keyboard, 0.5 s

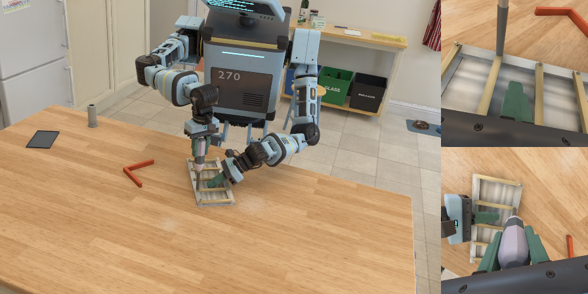R -11 722 1257, 0 100 0, -81 0 -58, 33. L 36 886 1301, -78 61 -17, -21 0 98, 0. Base. Camera 1665, 4 48 87, 100 -8 0

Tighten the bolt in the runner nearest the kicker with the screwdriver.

R> a1 f1 x33
